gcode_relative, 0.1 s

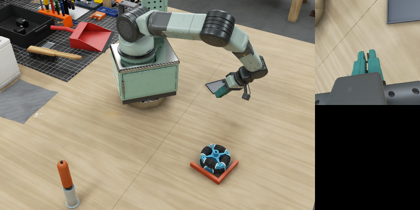R 147 303 63, -35 -48 -80, -28 87 -40, 8. Camera 1254 -290 1082, -72 20 -66, 27 96 0

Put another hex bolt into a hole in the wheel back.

G91 G1 X18.8 Y-4.8 Z2.9 A-2.1 B-4.2 C-3.8 S5.5
